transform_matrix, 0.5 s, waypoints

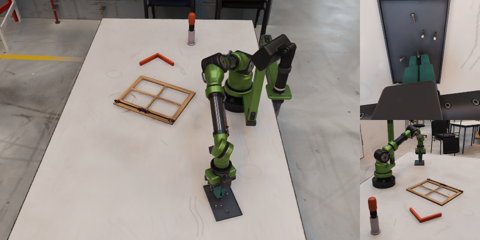R 112 536 30, -2 4 -100, 89 46 0, 6. Camera 219 1229 1043, 3 -72 -69, -100 -4 -1
matrix: -0.456 0.889 -0.023 0.112 0.888 0.457 0.044 0.536 0.050 -0.001 -0.999 0.030; gripper: 0.006

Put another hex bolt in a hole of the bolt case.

matrix: 0.087 0.996 -0.017 0.154 0.987 -0.089 -0.131 0.478 -0.132 -0.006 -0.991 0.080; gripper: 0.000
